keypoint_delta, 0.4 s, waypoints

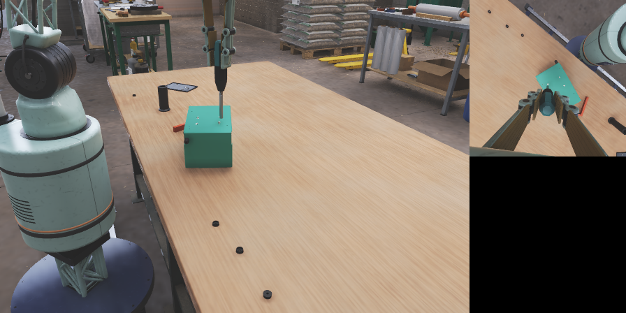R -42 225 1011, 0 100 0, -80 0 60, 34. Base. Camera 538, 0 46 89, 100 0 0

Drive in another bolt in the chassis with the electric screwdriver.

R495503493489499508510499492 B500500500
